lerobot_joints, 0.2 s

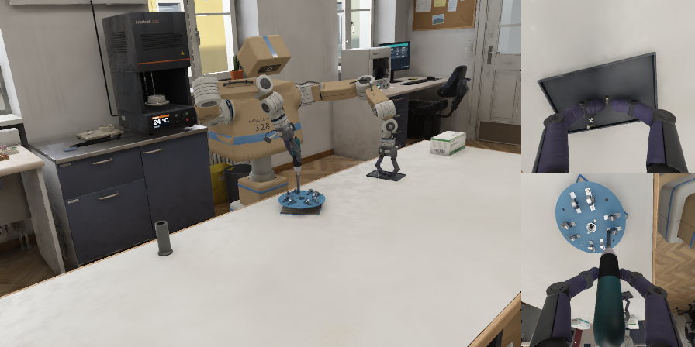R joints 122 35 -100 117 -63 18 19, 387 -129 189, 13 35 -93, -94 35 0, 24, tips 0 -19 145, 0 21 145. L joints 103 35 -123 77 -65 14 -49, 463 354 2, 0 -1 -100, 100 -2 0, 7, tips 0 12 130, 0 -12 131. Torso joints 400. Base. Camera 1536 -1216 643, -75 59 -31, 63 77 -7
{"right_j1.pos": 121.9, "right_j2.pos": 35.1, "right_j3.pos": -100.0, "right_j4.pos": 116.9, "right_j5.pos": -62.6, "right_j6.pos": 18.0, "right_j7.pos": 19.1, "right_grip.pos": 19, "right_thumb_x.pos": 0.0, "right_thumb_y.pos": -19.4, "right_thumb_z.pos": 145.4, "right_index_x.pos": 0.0, "right_index_y.pos": 21.2, "right_index_z.pos": 145.5, "left_j1.pos": 103.4, "left_j2.pos": 35.1, "left_j3.pos": -123.5, "left_j4.pos": 76.9, "left_j5.pos": -64.6, "left_j6.pos": 14.4, "left_j7.pos": -48.6, "left_grip.pos": 6, "left_thumb_x.pos": 0.0, "left_thumb_y.pos": 12.2, "left_thumb_z.pos": 130.2, "left_index_x.pos": 0.0, "left_index_y.pos": -11.6, "left_index_z.pos": 130.5, "t1.pos": 400.4, "forward.pos": 0.0, "left.pos": 0.0, "turn_left.pos": 0.0}

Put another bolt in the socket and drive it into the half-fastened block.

{"right_j1.pos": 122.0, "right_j2.pos": 35.1, "right_j3.pos": -100.0, "right_j4.pos": 116.8, "right_j5.pos": -62.6, "right_j6.pos": 18.2, "right_j7.pos": 19.1, "right_grip.pos": 7, "right_thumb_x.pos": 0.0, "right_thumb_y.pos": 8.0, "right_thumb_z.pos": 132.3, "right_index_x.pos": 0.0, "right_index_y.pos": -18.8, "right_index_z.pos": 122.9, "left_j1.pos": 103.1, "left_j2.pos": 35.2, "left_j3.pos": -123.6, "left_j4.pos": 76.9, "left_j5.pos": -64.3, "left_j6.pos": 14.2, "left_j7.pos": -48.8, "left_grip.pos": 6, "left_thumb_x.pos": 0.0, "left_thumb_y.pos": 11.6, "left_thumb_z.pos": 129.7, "left_index_x.pos": 0.0, "left_index_y.pos": -11.6, "left_index_z.pos": 131.0, "t1.pos": 400.4, "forward.pos": 0.0, "left.pos": -0.1, "turn_left.pos": 0.0}
